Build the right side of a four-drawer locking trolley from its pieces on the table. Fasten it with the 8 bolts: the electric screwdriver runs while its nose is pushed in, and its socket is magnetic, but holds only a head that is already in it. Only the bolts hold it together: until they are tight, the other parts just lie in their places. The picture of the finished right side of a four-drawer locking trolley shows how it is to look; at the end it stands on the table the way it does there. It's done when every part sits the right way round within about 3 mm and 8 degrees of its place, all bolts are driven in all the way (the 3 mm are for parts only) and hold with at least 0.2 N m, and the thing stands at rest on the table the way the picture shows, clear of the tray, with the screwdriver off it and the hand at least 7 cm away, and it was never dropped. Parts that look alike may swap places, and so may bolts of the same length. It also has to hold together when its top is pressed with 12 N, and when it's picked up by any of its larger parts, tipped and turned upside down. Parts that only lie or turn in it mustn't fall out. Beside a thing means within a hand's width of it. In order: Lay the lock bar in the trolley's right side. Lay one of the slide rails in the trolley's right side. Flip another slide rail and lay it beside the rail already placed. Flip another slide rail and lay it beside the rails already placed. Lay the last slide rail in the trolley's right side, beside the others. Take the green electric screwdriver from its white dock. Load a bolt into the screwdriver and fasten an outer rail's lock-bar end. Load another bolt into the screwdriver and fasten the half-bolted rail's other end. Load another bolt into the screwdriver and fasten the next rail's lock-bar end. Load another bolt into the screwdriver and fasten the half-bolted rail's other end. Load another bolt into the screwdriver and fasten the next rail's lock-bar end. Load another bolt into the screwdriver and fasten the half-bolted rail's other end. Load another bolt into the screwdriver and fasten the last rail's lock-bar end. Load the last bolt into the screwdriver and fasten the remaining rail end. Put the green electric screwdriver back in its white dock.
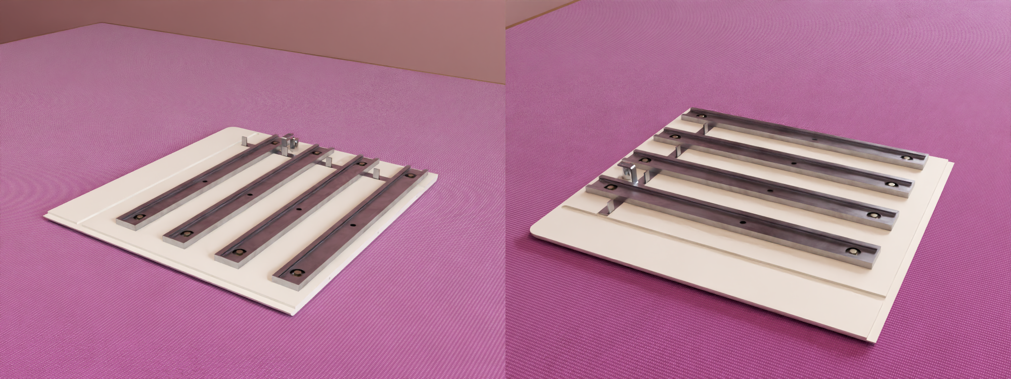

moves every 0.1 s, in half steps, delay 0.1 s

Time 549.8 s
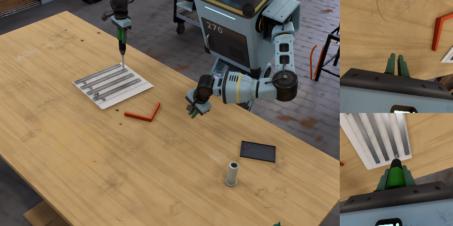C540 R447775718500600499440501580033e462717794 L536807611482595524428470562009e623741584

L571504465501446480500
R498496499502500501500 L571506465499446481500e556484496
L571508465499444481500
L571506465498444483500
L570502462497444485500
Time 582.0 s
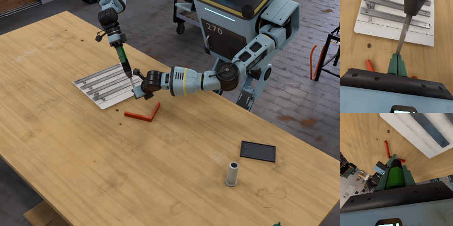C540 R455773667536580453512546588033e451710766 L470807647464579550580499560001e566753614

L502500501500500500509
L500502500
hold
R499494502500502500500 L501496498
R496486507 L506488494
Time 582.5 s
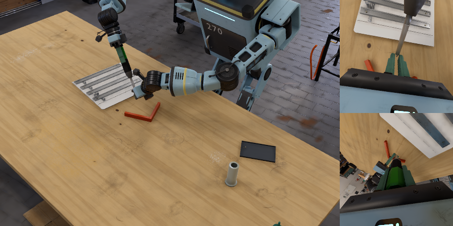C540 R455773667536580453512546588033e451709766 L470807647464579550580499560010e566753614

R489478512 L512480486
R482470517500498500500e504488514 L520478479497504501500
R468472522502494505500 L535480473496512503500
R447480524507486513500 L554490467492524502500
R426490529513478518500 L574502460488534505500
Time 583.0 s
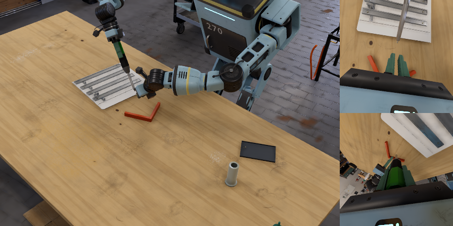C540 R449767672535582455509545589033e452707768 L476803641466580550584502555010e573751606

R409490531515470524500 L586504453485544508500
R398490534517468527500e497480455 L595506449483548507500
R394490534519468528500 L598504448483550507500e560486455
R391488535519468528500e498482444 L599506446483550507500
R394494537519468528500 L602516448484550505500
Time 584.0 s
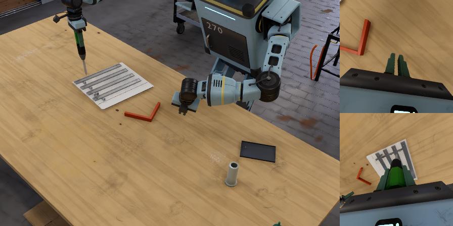C540 R397763689505600497445506584033e451704743 L527806614494592539593519468010e608744586

R473534508505492507500e499512481 L600506444483548507500
R486542504 L600508444483550507500e579480483
R496540503 L600508444483550507500
R499520497 L591496440481548510500
R504530505 L600514449482548504500
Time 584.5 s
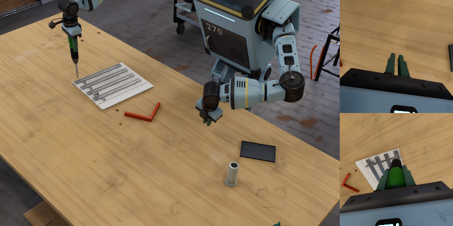C540 R392772690500600499441501581033e451708739 L554807599501597524567517428010e631739583

R500508500 L596504443481550506500
L595504442483550507500
L591508444483546507500
L582508448485542508500
L560508460488536505500e553468515
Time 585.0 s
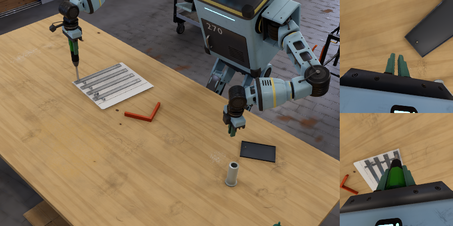C540 R392775690500600500441500581033e450708739 L579810584502600506528506404010e654734587

Re499504506 L533510477492522502500e518456500
L513512489e493450492
L507514495500504500500e480448487
L509512491497504501500e477444488
L513520493e481464492
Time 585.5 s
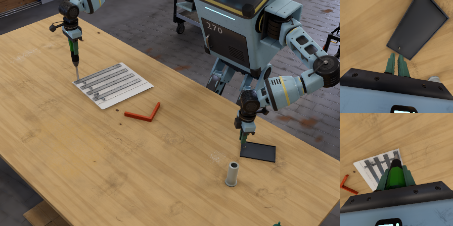C540 R392776690500600500441500581033e450709739 L586813579500600501513501401010e653721585

L508526498
L504526500e495514497
L502518501
L503506499
L500500500
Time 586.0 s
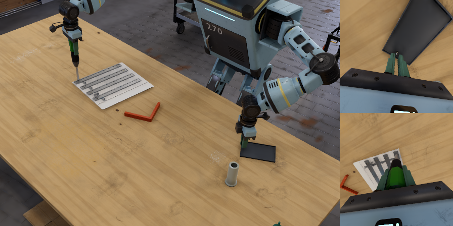C540 R392776690500600500441500581033e450709740 L587818578500600501513501401010e652721585

hold
hold
hold
hold
hold
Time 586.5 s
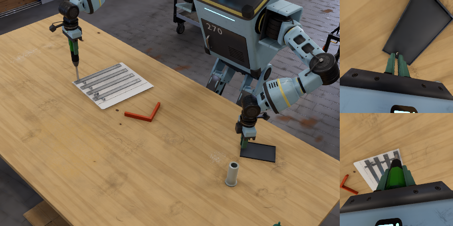C540 R392775690500600500441500581033e450709740 L587818578500600500513501401010e652721585

hold
hold
hold
hold
hold
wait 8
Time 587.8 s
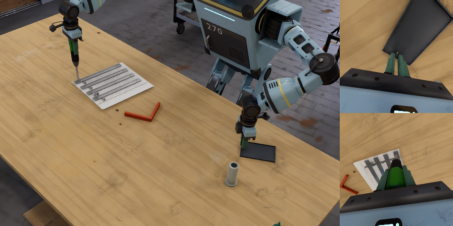C540 R392775690500600500441500581033e450709740 L587818578500600501513501401010e652721585

hold
hold
hold
hold
hold
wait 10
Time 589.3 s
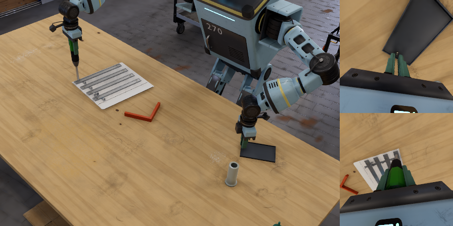C540 R392775690500600500441500581033e450709740 L587818578500600501513501401010e652721585

hold
hold
hold
hold
hold
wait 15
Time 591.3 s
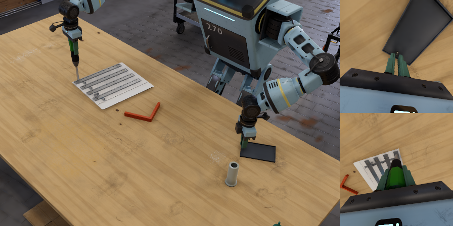C540 R392775690500600500441500581033e450709740 L587818578500600501513501401010e652721585

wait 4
R500500500 L504500500
R500506500 L510502498500498500500
R502508501 L515504501500496500500
R503506499 L517504502501496498500
L513504500503496499500
R500500500 L507506499
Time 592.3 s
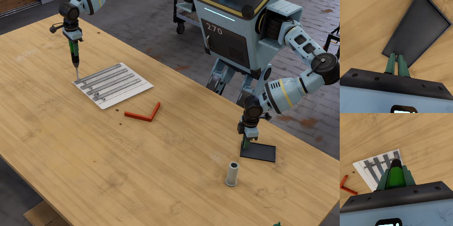C540 R392777690500600500441500581033e450710740 L590819578500600501515501401010e654722586

L502508501
R500500500 L501508503
L500508500
R501500498 L500508500
R501500498
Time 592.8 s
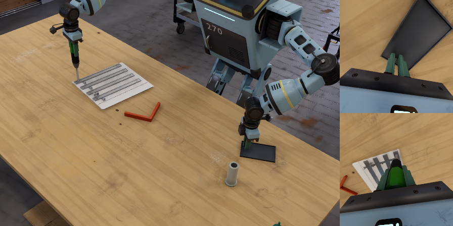C540 R392778690500600500441500581033e450710739 L591821579500600502516502401009e654722585

L500504500
R500500500
hold
hold
L500504500500500500500
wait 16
L500504500500500500503
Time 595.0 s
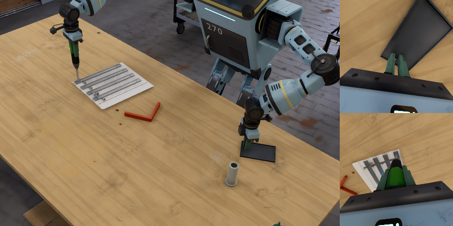C540 R392778690500600500441500581033e450710739 L591821579500600501516501401010e654722585

L500504500500500500503
L501504498500500500495
hold
hold
hold
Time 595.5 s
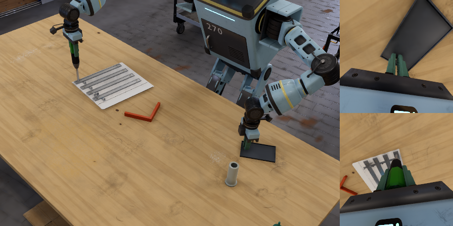C540 R392778690500600500441500581033e450710739 L591821579500600501516501401006e654722585

hold
R502502501 L504502500
R502506501 L507498499
R502508501 L517498498
R502510501500500500500 L521500495e512488504
R502510501 L514502496
R502510501 L505500498e498490499
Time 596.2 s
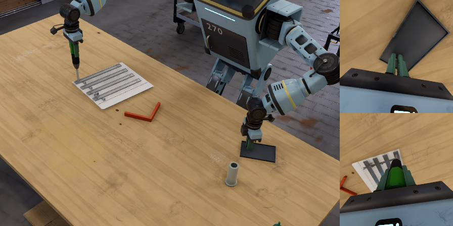C540 R392779690499600500441500581033e450711740 L594821578500600501516501401006e656721586

R500508500
R500508500 L500502500500500500503
hold
R498510499
R499510497 L496500498
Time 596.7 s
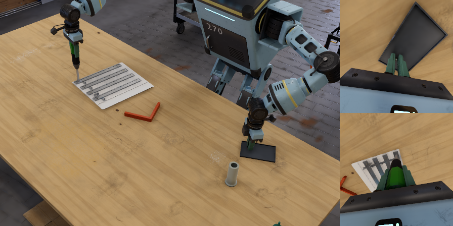C540 R392779691500600500441500581033e450711740 L595821578500600501516501401009e656720586

L495498497
L488498496
R499508502 L486498497
L483500498e490508497
L486502497
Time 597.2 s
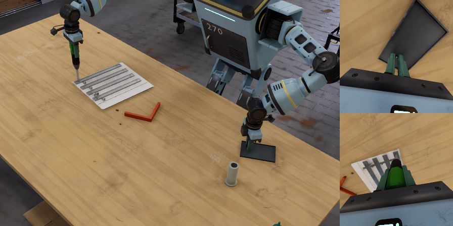C540 R392780691500600500441500581033e450711740 L593821577500600501516501401009e654721585

R502510501 L492504498e497510501
L496504500
hold
hold
hold
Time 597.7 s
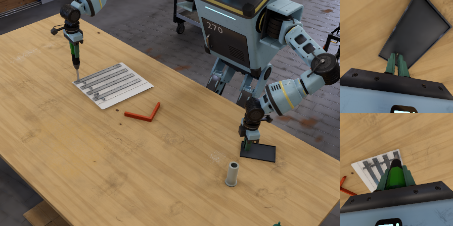C540 R392780691499600500441500581033e450710740 L591821577500600501516501401009e653722585

R500510500
hold
R500510500
R500510500
hold
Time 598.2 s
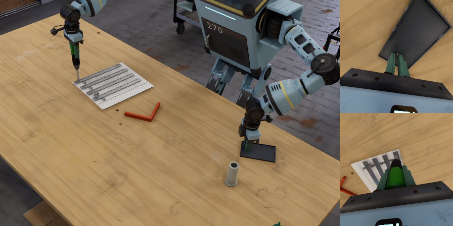C540 R392780691499600500441500581033e450711740 L591821577500600501516501401009e653722585

R500510500
hold
R499510502
hold
hold
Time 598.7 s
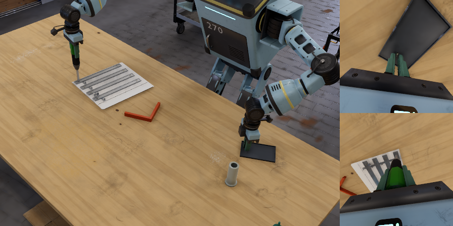C540 R392780691500600499441500581033e450711740 L591821577500600501516501401009e653722585

hold
hold
hold
hold
hold
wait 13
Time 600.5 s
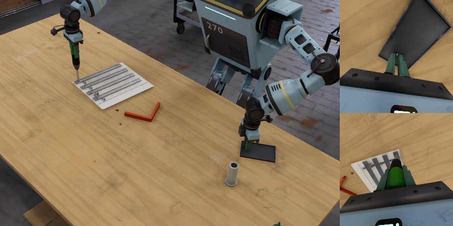C540 R392780691500600499441500581033e450711740 L591821577500600501516501401009e653722586

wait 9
L500502500500500500491
hold
L499502502
hold
hold
R500506500 L499494502
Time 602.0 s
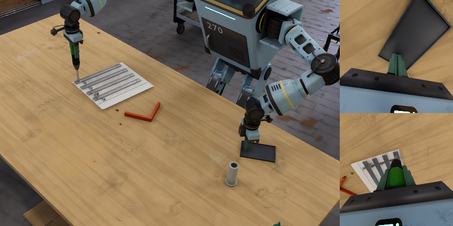C540 R392780691500600499441500581033e450711740 L591821577500600501516501401002e653722586

R500500500 L499486502
R500494500 L498474499e508486502
R500492500 L497466501e504478500
R500492500 L482458513504490497500
R500486500 L462452525509478496500e479492493
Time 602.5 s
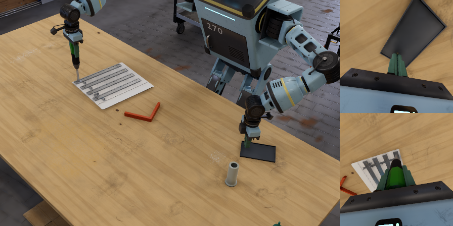C540 R392779691500600500441500581033e450711740 L590815578500600501517501401002e654718586

R501480498 L438452535512468495500
R501478498 L426462545514462494500
R502472501 L415474552517458493500
R503448499 L410478554517456493500
R521446495490494497500 L411488557517456493500e412498487
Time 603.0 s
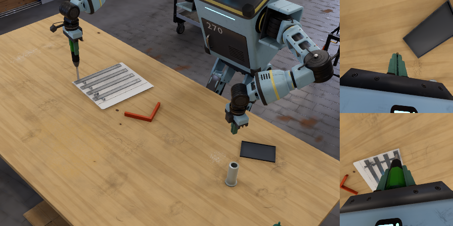C540 R392773690500600500441500581033e450707741 L571804589503599514549511413002e637717581

R541462490480486494500 L413500558517456493500
R559482491472480492500 L411502557516456495500
R573494487467474489500e503500583 L409502556516458495500e419512502
R580504486465472488500 L410504554516458495500
R581504484464474487500 L407506555516458495500
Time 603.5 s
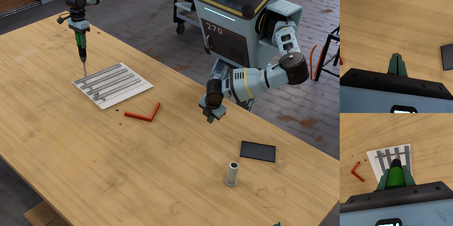C540 R406767688508597479429521567033e451706761 L547804604501595530579518442002e614720581

R578502485464474487500 L407504555514458494500
R577502487464472487500 L408504553514456494500e427516518
R577502487464472487500 L406504552516456495500
R579502488464474487500 L406508552516458495500
R577502487465474488500 L406508554516458495500
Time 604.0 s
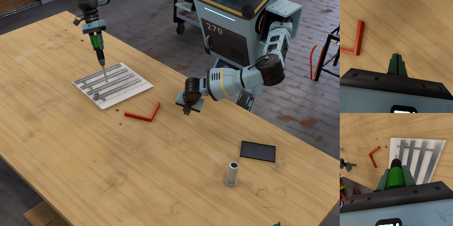C540 R427768684527584452420547537033e454714776 L522805618492590542596518481002e594726586

R574502489465474488500e510518528 L406506554514456494500e432520534
R563504488469478490500 L406506554514456494500
R551506484477482492500 L406502552516458495500
R538514480487488495500 L408504553516458495500
R525514475 L408502549514458496500
